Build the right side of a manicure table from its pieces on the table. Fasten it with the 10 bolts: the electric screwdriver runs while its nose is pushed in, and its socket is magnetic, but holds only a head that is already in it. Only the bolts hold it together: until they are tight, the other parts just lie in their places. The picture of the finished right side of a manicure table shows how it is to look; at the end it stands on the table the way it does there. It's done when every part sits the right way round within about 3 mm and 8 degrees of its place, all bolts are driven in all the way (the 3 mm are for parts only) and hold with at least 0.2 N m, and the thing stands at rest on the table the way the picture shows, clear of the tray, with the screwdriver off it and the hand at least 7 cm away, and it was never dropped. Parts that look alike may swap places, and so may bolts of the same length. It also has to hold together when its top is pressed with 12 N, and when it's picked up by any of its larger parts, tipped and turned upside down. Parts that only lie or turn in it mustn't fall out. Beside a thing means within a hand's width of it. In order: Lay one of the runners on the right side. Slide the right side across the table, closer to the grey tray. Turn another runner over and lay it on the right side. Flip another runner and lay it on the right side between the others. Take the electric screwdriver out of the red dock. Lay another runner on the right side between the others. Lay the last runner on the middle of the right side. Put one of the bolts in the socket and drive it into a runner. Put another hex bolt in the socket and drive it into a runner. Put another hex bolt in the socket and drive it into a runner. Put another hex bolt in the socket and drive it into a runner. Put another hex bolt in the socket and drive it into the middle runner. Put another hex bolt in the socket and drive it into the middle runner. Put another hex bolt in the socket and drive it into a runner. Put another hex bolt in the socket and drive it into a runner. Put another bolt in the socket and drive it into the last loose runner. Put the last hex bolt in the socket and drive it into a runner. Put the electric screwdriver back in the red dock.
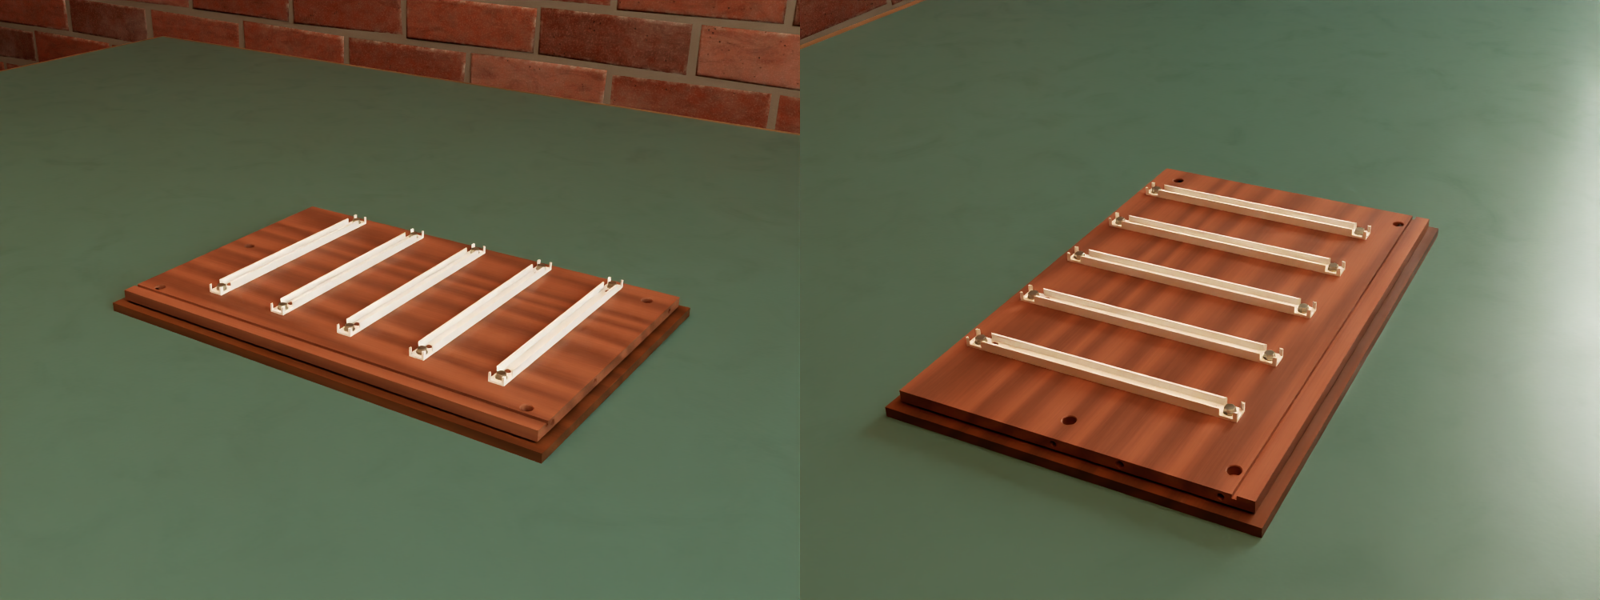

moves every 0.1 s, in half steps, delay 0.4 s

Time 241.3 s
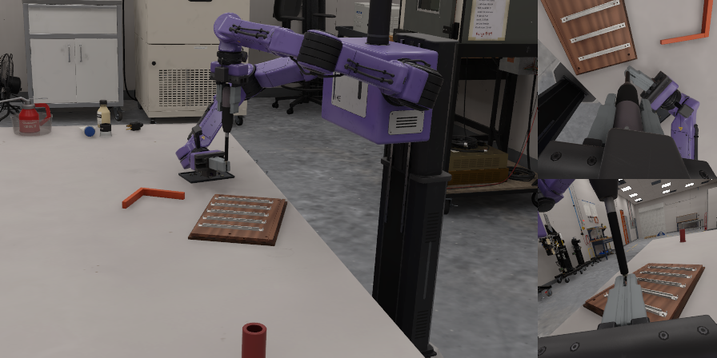C517 R473643741553489416415500447003e484600842 L473604742499600500416499554032e529553679

hold
L502504499
L501504502
R500498500500500500500
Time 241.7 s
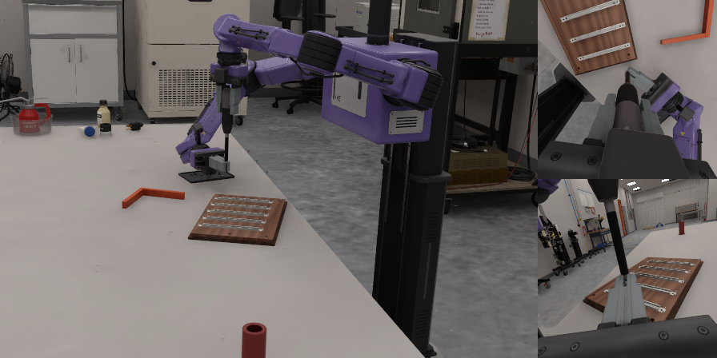C517 R473643742553500415415500447003e483595845 L473605742499600500416499554032e529554679

R500496500 L499504504
L499504503
L498504501
L499504498502500499500
